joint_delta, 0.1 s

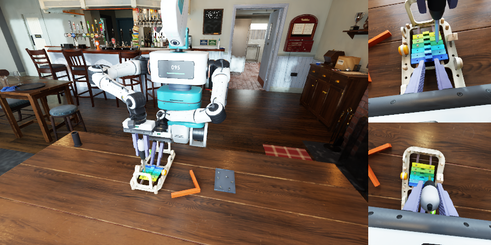R joints 90 21 -101 86 91 -79 65, 488 -76 152, -1 0 -100, -1 -100 0, 34. L joints 60 3 -108 100 18 -91 -71, 421 -47 44, 65 0 -76, 0 -100 0, 25. Torso joints 408. Base. Camera 1101 245 644, -88 -18 -45, -20 98 1

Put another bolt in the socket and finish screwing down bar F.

R498500500496500501496490 L499500500496502505499500
